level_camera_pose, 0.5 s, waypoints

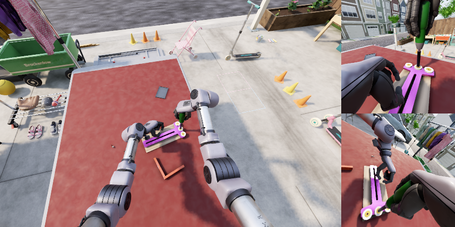R 65 703 410, -2 100 -1, -96 -2 29, 23, tips 15 27 124, 22 65 125, 5 64 125, -12 43 56, -28 40 51. L -59 825 378, 54 84 -7, -33 13 -93, 5, tips 15 -32 109, 22 -60 109, 5 -43 74, -11 -40 66, -27 -38 60. Base. Head 0 58. Camera 1627, 0 85 53, 100 0 0
R516676353498600499404498529023t500500500i500500500m500500500r500500500l500500500 L485706344554584493467513407005t500500500i500500500m500500500r500500500l500500500 B500500500 E500500

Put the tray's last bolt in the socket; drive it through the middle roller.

R516677352497600499404498529008t503530489i499484495m500486494l500499501 E501500
